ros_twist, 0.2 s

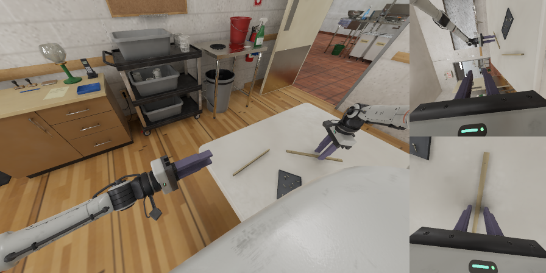R 237 -758 25, 0 1 -100, 75 -66 -1, 36. L 369 -170 216, 0 -100 -1, -1 1 -100, 30. Base. Head -28 46. Camera 141 -38 591, 61 -33 -72, -47 -88 0

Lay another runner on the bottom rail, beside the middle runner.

right_twist: {linear: {x: 0.000, y: -0.001, z: -0.038}, angular: {x: 0.00, y: 0.00, z: 0.00}}
right_gripper: {position: 0.036}
left_twist: {linear: {x: 0.000, y: 0.000, z: 0.000}, angular: {x: 0.00, y: 0.00, z: 0.00}}
left_gripper: {position: 0.030}
cmd_vel: {linear: {x: 0.000, y: 0.000}, angular: {z: 0.00}}
head: {pan: 0.00, tilt: 0.00}
